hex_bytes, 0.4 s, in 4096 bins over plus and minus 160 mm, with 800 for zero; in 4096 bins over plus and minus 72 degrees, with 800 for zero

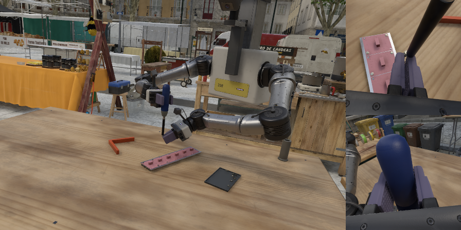R -8 227 989, 49 -2 -87, -87 0 -49, 31. L 6 402 997, -82 50 -29, -33 -1 94, 3. Base. Camera 501, 2 28 96, 100 -9 0

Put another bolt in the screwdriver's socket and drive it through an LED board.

7E57FE7FF800800800FF77F480583F803973807F13800800800
